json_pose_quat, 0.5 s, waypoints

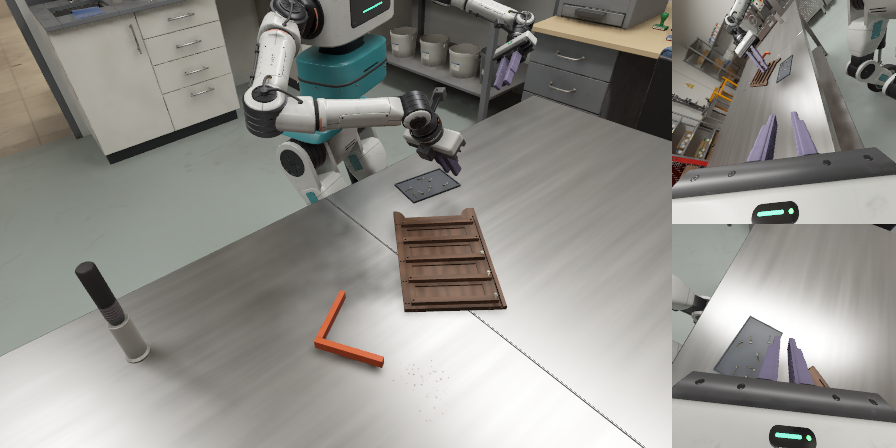R 468 -171 81, 15 56 -82, 98 -19 5, 14. L 439 282 124, 10 -91 -41, -77 19 -61, 27. Base. Camera 798 -1084 703, -48 61 -64, 82 56 -8
{"right": {"position": [0.468, -0.171, 0.081], "rotation": [0.173, -0.729, -0.613, -0.248], "gripper": 0.014}, "left": {"position": [0.439, 0.282, 0.124], "rotation": [0.193, 0.384, -0.745, 0.510], "gripper": 0.027}, "base": [0.000, 0.000, 0.000]}

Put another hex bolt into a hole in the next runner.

{"right": {"position": [0.444, -0.147, 0.040], "rotation": [0.261, -0.716, -0.551, -0.340]}, "left": {"rotation": [0.193, 0.385, -0.746, 0.509]}}
